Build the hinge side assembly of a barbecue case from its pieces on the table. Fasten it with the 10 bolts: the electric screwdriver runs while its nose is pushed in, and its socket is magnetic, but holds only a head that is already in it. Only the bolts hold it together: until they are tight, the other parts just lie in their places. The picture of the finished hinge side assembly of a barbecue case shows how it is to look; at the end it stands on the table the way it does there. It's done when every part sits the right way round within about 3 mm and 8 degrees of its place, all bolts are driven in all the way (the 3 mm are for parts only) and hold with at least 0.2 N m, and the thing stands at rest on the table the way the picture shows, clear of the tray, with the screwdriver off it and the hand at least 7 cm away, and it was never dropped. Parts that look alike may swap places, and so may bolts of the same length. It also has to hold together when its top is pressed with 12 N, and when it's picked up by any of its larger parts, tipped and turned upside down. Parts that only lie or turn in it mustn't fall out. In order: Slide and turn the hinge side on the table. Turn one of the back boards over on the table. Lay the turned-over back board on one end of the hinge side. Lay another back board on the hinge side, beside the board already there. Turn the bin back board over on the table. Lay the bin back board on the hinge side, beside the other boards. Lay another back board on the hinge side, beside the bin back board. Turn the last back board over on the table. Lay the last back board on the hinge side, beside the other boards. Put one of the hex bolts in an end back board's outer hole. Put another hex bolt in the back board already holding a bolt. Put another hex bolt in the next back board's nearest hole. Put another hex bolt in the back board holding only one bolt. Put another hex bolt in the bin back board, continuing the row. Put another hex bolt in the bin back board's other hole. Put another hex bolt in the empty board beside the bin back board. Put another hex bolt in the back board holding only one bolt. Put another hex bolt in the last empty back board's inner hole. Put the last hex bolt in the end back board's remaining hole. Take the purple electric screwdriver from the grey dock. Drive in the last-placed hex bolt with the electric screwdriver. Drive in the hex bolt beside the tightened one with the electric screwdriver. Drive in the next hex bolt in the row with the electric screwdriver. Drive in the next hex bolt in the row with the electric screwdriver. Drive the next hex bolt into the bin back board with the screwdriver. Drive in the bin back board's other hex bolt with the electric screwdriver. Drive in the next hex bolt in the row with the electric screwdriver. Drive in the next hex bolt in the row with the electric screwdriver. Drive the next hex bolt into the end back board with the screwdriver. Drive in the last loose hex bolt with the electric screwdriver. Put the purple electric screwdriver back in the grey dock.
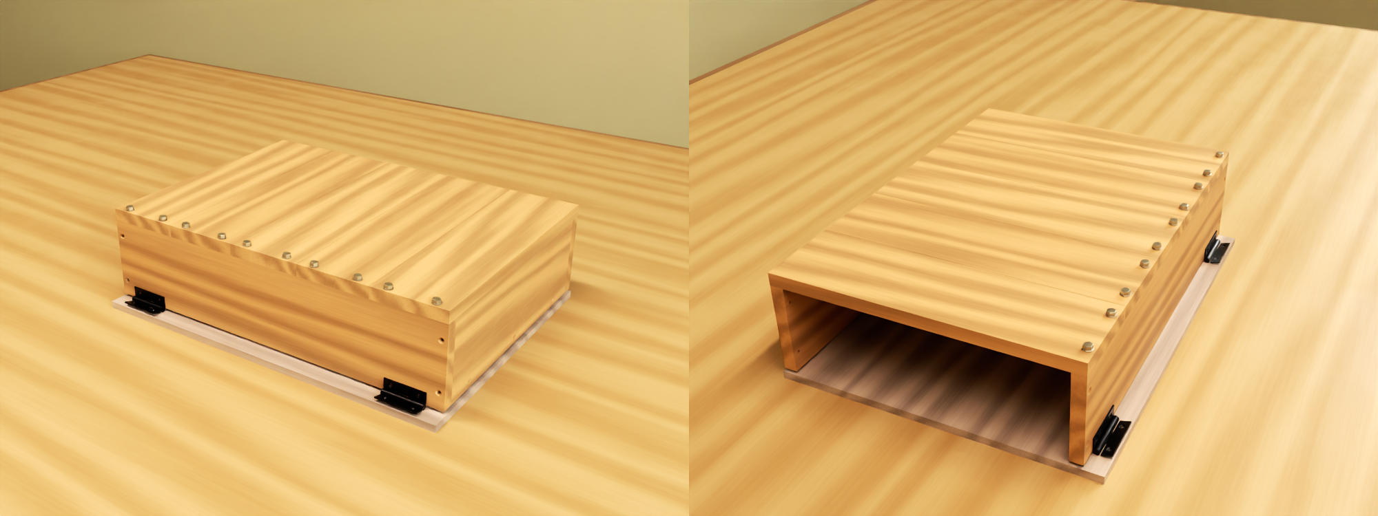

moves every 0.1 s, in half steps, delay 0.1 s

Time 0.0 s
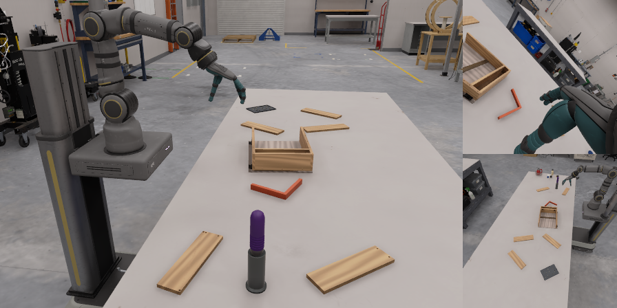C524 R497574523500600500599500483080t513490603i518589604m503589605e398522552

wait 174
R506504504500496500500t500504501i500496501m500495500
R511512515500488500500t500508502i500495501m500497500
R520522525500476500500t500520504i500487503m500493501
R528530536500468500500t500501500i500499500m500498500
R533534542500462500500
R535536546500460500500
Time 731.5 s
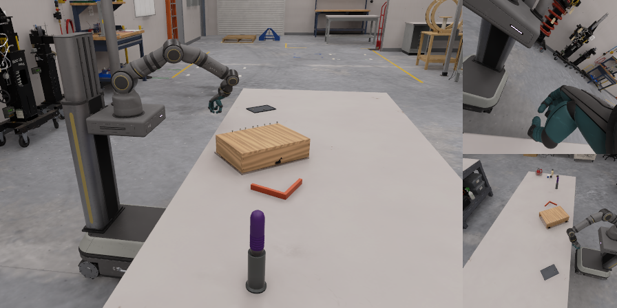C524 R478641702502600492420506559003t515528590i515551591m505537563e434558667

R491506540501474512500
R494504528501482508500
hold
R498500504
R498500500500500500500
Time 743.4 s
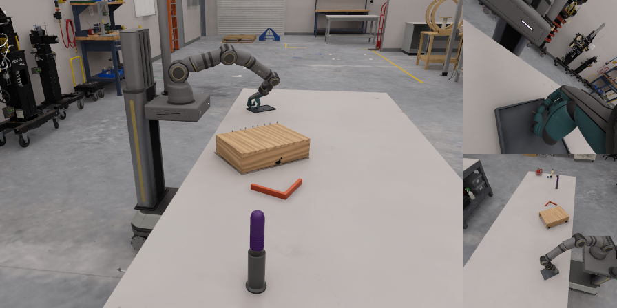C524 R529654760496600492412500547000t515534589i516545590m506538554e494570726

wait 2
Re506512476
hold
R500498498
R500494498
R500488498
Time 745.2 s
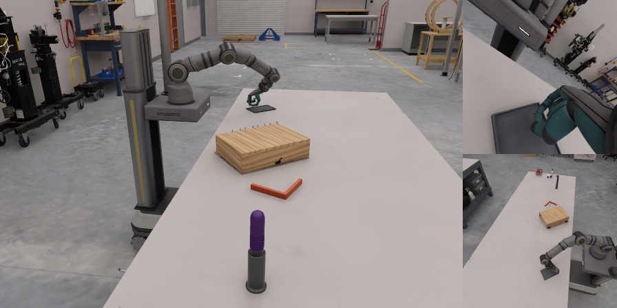C524 R529649760496600492412500547000t515535590i516545591m506538554e494568722

hold
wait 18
Rt501503499
hold
hold
hold
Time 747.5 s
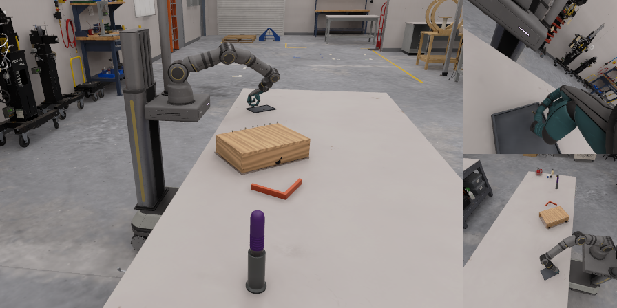C524 R529649760496600492412500547000t515535590i516545591m506538554e494568722

R504496494500506498500t500502499
R509492487500516496500m500500501
R518488475500526494500t500501499
R522486467501534492500i500498499m500499502
R526482464501538490500t500501500
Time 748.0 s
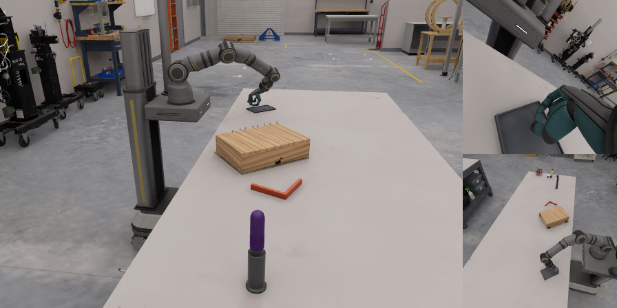C524 R531648758498600492416502554000t515534590i516545591m506538555e493566720

R527480462501542488500
R527480460501542488500m500500501
R527480460503542488500
R527480460503542488500m500500501
R529480460501542488500
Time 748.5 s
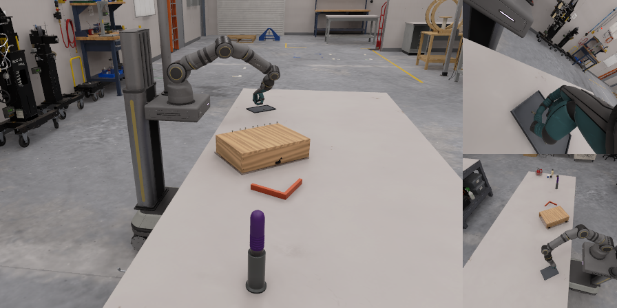C524 R537644750504600492437508578000t515534590i516545591m506537557e490559712

R527482460501542488500
R527482462501542488500
R527482462501542488500
R529482462501542488500
R529482460501542488500
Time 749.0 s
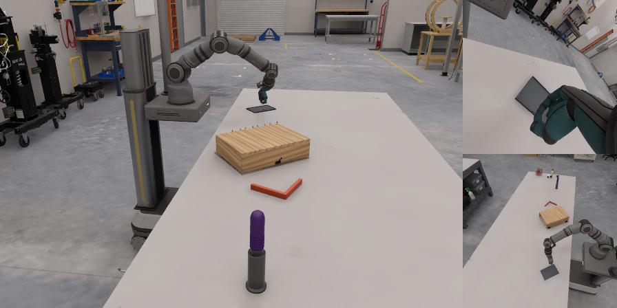C524 R543640741510599491467512594000t515534590i516545591m506537557e484552706

R527482462503542488500
R527482462503542488500
R527482462501542488500m500500501
R529482462501542488500
R529482462501542488500
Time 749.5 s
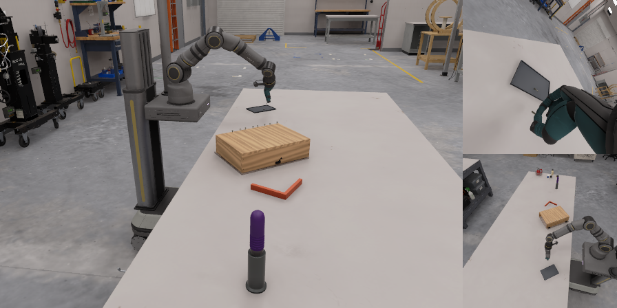C524 R549636733516598487501513599000t515534590i516545591m506537557e479547702

R529482462501542488500
R529482462501542488500
R529482462501542488500
R529482462501542488500
R529480462501542488500
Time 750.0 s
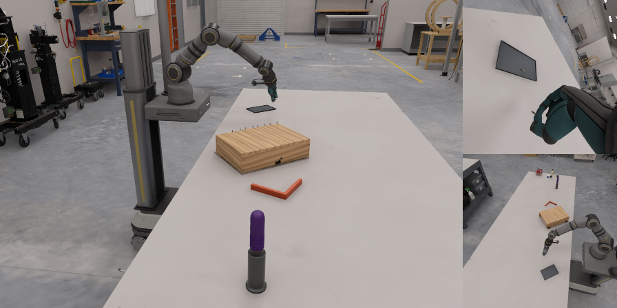C524 R556632724519596482535511593000t515534590i516545591m506537558e475543701

R529480462501544488500
R529482462501542488500
R528484464501542488500
R528484466501540490500
R526484468501536490500
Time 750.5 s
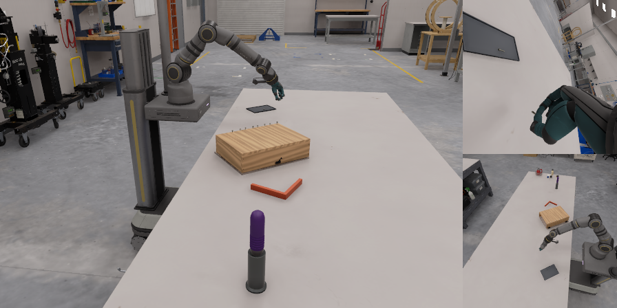C524 R563629715521595476564506577000t515534590i516545591m506537558e473540703

R522486473501532492500
R518488475501526492500
R513492483500520494500
hold
hold
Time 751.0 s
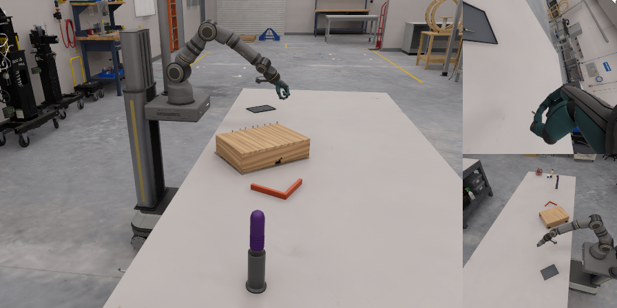C524 R568626709520594471581501559000t515534590i516545591m506537558e472539707

hold
hold
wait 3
B498496500
B495489500
B491480500
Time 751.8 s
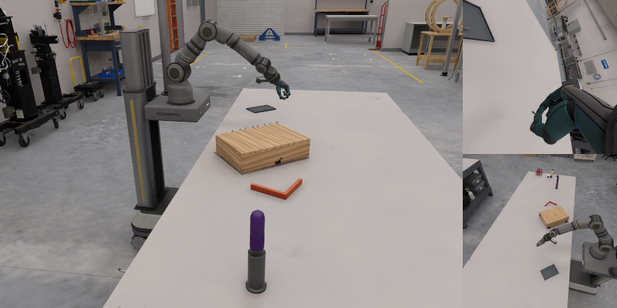C524 R568626709520593471582500558000t515534590i516545591m506537558e472539707

B488473500
B485466500
B482459500
B479452500
B476447500
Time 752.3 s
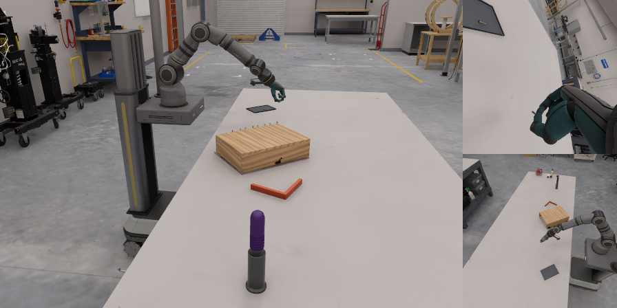C524 R559626695520593471582500558000t515534590i516545591m506537558e463539693

B474443500
B472439499
B471436499
B470433500
B470432500
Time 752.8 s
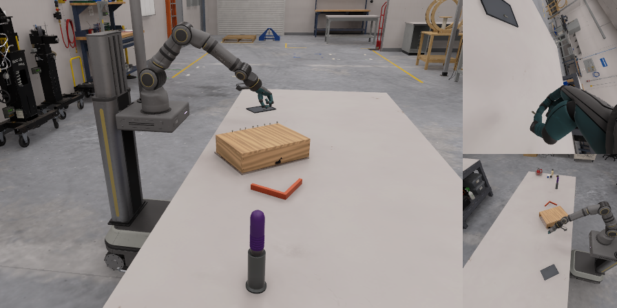C524 R540626668520593471582500558000t515534590i516545591m506537558e445539666

B470432500
B470433500
B471435500
B472437500
B474441500
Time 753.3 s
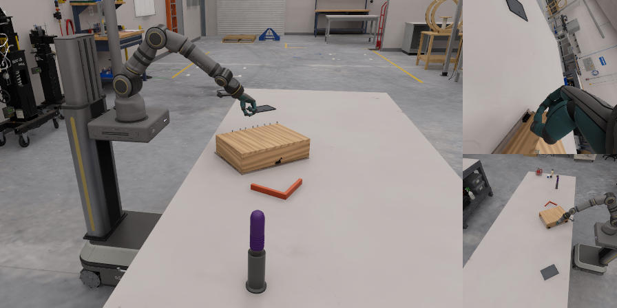C524 R519626636520593471582500558000t515534590i516545591m506537558e423539634

B475445500
B478451500
B480456500
B483463499
B487470499
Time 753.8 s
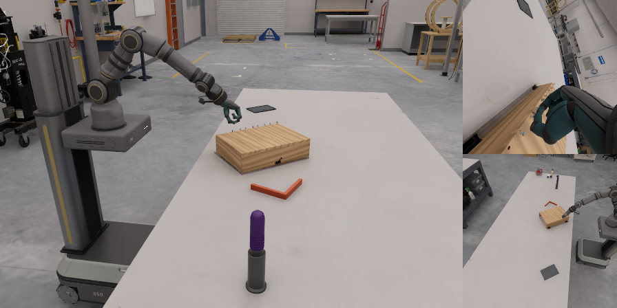C524 R502626611520594471582500558000t515534590i516545591m506537558e407539609

B490477500
B493485500
B497493500
hold
hold
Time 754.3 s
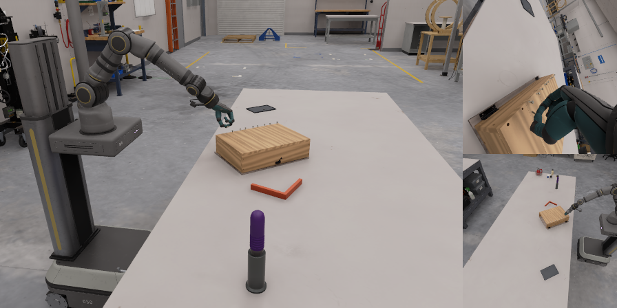C524 R495625600520594471582500557000t515534590i516545591m506537558e400539599

hold
hold
hold
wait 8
R502506500
R504516502
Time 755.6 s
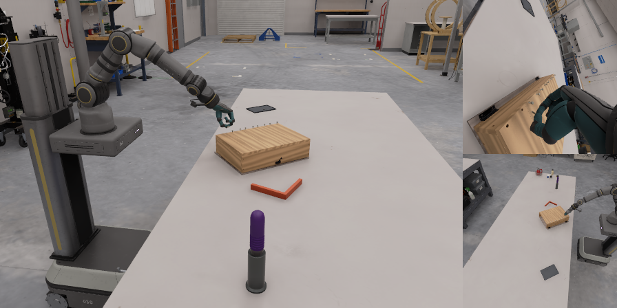C524 R496626601520593471582500557000t515534590i516545591m506537558e400539599

R506522504
R506522504
R504514504
hold
R500502500
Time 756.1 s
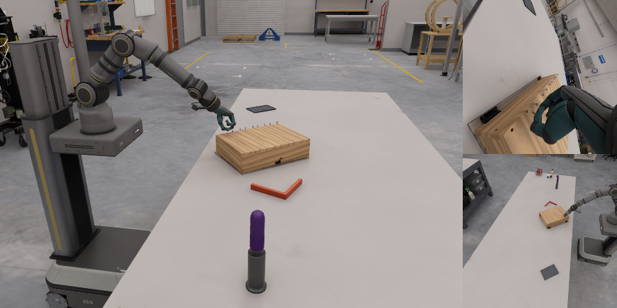C524 R497630602520593471582500557000t515534590i516545591m506537558e403541599

hold
hold
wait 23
R498502498498498500500i500499500
R496504498
R496506498m500500501
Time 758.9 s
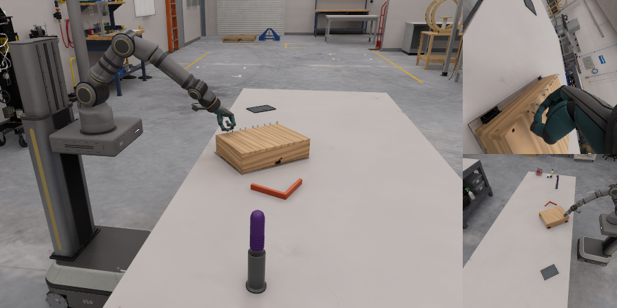C524 R497630602520593470582501558000t515535590i516545591m506537558e403541598

R498506500
hold
R500504500i500500499m500500501
hold
R498502500
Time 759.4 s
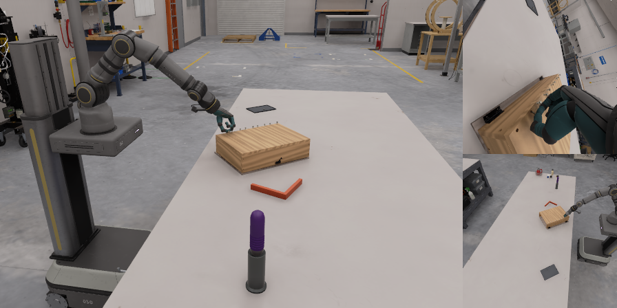C524 R496631602521593470581501558000t515535590i516545591m506536559e403541598

Ri500499500
hold
hold
R500500500498500498500
R500500500496500496500
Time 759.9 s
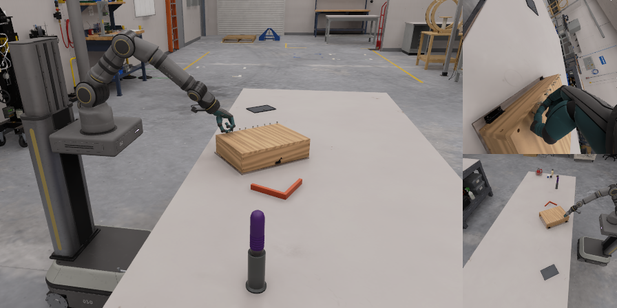C524 R496632602521593470581501558000t515535590i516545591m506537559e403541598

R498500500492500493500
R498498500487500491500
R498498502483500489500
R498498504481500485500
R498498502479500485500
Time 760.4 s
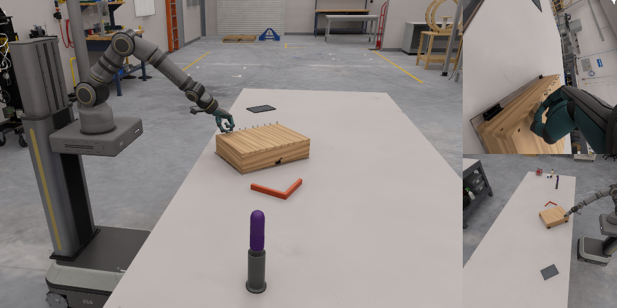C524 R496632602526589462581501558000t515535590i516545591m506537559e402540600

R498500504477500482500
R498500504477500484500
R496500502477500484500
R496500502477500484500
R496500502477500482500
